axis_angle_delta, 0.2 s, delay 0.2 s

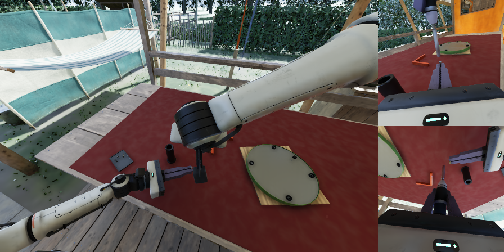R 443 -1 245, 56 -3 -83, 5 100 -1, 31. L 413 31 84, 41 -89 -20, -91 -42 0, 3. Base. Camera 152 8 595, 72 7 -69, 9 -100 0

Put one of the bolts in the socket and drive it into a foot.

right position: 0.0 0.0 0.1; rotation: 0.04 -0.63 0.78 0.2; gripper: 0.0
left position: 0.3 -0.9 -0.2; rotation: 0.63 0.62 -0.47 0.2; gripper: 0.0
base: 0.0 0.0 0.0
